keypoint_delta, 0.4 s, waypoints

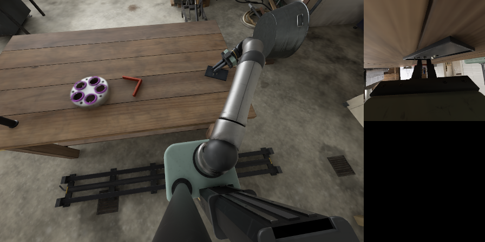R 227 606 656, -79 53 -31, 37 0 -93, 12. Base. Camera 632, 0 91 40, 100 0 0

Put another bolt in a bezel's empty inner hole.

R500509498500499502500499501 B500500500
